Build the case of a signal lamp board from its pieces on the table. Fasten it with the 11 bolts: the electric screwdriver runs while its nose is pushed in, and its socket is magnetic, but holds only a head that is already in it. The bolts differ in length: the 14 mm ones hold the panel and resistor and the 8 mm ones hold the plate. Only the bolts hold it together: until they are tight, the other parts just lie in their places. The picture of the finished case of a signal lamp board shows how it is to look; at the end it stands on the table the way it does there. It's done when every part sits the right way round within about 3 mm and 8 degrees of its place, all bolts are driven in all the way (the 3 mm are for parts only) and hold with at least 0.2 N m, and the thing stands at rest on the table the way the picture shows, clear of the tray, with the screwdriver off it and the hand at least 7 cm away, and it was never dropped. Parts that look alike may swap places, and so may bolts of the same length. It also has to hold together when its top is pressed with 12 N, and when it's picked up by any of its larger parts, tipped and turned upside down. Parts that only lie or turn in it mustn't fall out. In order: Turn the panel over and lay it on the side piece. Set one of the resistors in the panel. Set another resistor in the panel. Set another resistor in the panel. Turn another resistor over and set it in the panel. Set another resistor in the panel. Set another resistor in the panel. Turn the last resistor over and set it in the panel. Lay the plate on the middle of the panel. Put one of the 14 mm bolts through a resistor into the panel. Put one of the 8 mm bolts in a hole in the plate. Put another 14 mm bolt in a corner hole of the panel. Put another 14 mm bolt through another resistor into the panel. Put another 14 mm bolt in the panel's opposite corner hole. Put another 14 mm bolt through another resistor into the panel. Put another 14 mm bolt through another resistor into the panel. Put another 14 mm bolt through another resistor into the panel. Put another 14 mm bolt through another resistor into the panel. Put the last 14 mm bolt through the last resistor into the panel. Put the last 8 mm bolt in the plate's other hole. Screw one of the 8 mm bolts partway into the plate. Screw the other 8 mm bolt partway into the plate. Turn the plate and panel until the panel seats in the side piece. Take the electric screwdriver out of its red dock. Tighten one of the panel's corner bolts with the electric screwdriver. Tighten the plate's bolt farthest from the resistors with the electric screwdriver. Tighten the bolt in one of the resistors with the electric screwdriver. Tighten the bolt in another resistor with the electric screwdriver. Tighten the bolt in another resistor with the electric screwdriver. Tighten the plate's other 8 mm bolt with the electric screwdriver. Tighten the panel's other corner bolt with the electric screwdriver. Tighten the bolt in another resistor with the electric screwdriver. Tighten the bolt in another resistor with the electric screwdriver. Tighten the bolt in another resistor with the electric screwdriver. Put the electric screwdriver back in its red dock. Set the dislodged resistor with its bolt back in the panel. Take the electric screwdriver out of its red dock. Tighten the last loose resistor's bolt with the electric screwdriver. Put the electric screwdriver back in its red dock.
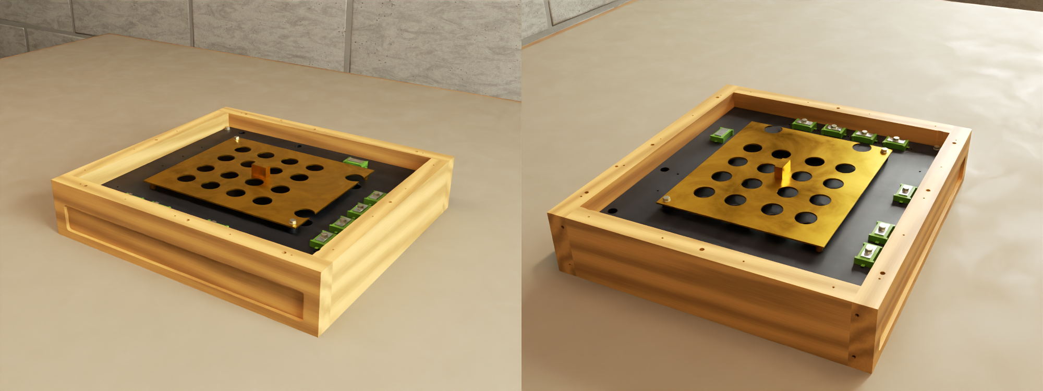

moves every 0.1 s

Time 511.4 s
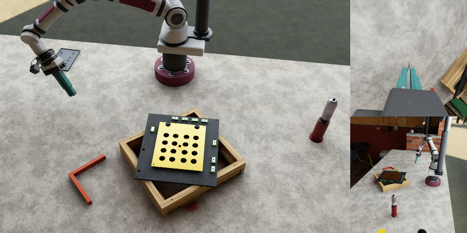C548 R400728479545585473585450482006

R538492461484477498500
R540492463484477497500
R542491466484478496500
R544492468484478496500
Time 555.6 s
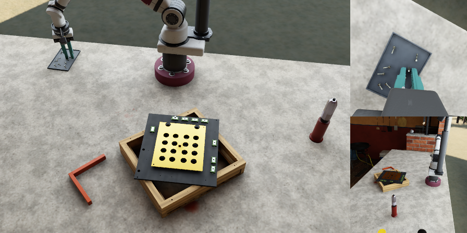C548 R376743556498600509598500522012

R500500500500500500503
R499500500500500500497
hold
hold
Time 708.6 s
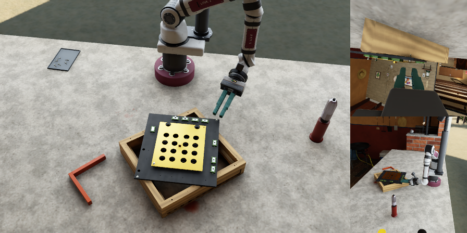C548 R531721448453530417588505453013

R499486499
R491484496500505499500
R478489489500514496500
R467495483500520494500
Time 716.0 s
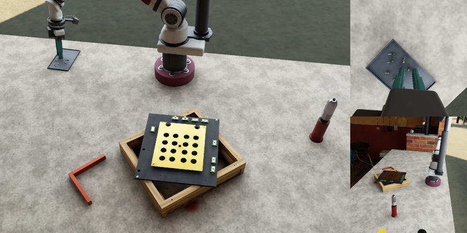C548 R365742556487599492451501587017

R500504500500500500500
R500504500
R501504500
R501504500
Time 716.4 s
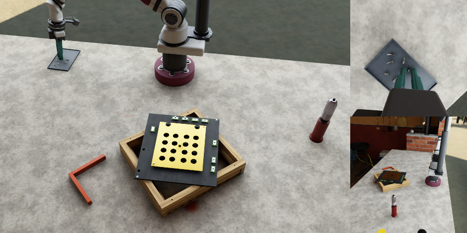C548 R365743556487599492451501587011

R500503500
R500500500
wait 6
R500500500500500500489
hold
hold
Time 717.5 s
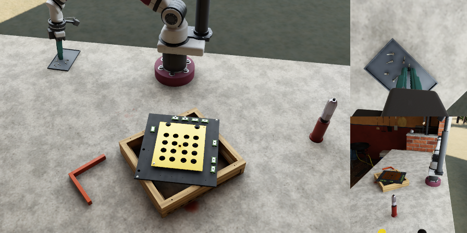C548 R365743556487599492451501587006

hold
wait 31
R500496500
R500490500
R500481499
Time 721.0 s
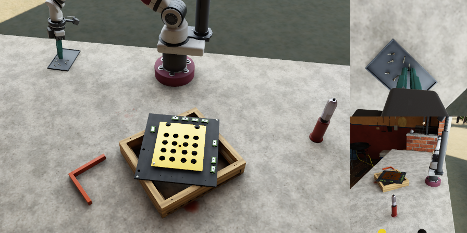C548 R365741556487599492451501587006

R500471498500499500500
R500470490501497499500
R500474479502494498500
R501483464503489497500
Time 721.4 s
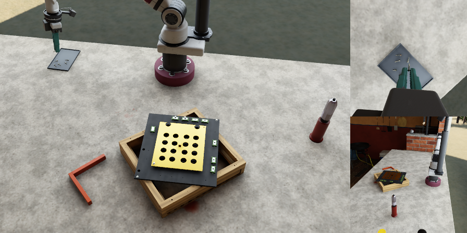C548 R365730552488599493447499585006

R503492451504485496500
R506497443505483495500
R509498440505482495500
R511498441506481495500
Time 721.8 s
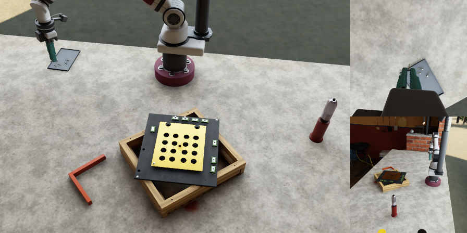C548 R368727529495600499429497570006

R513498443507481496500
R517498444507481497500
R521499445507482497500
R524499446507481497500
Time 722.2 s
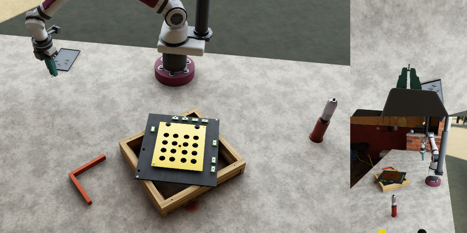C548 R376726505498599510412494547006

R526499448507481497500
R528498451508482498500
R530497454508482499500
R532497456508481500500
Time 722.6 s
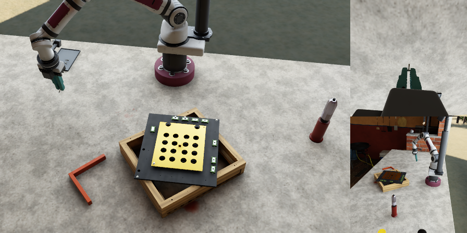C548 R388725484496597522402491520006

R534497457509481500500
R536497459509481500500
R538498461509481501500
R540498464509481502500
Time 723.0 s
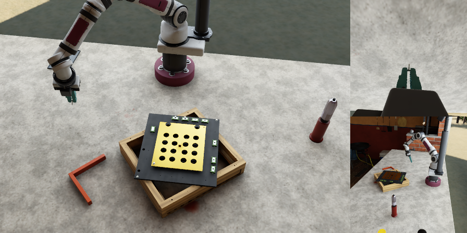C548 R403724467486593533401489490006

R540497466509481502500
R541497469509481503500
R542498472508481503500
R544497474508480504500
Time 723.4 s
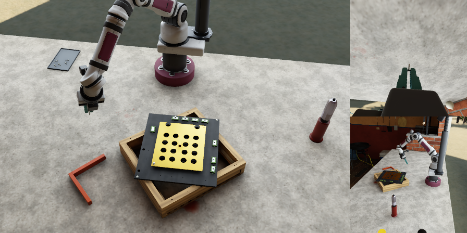C548 R421722454471587539409487461006

R545497477508480505500
R547497480508480505500
R547497483508480505500
R546497485508480506500
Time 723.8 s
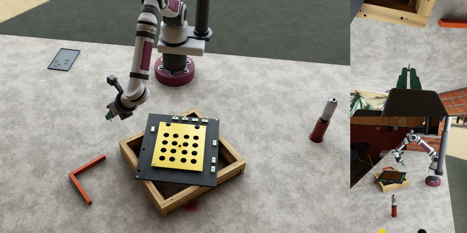C548 R441721445451579537426486434006

R545496486507480507500
R545496488507479508500
R544497491507479508500
R544497493506479509500
